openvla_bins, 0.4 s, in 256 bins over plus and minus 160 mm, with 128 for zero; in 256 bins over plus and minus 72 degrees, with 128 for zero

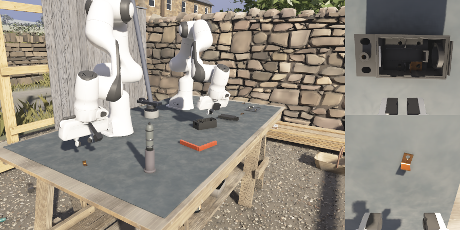R -359 107 1059, -18 91 38, -67 18 -72, 40. L 219 -16 1523, -18 84 51, 87 -11 48, 9. Camera 490, 2 -96 -27

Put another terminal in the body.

128 128 128 128 128 128 128 128 128 126 130 128 128 30
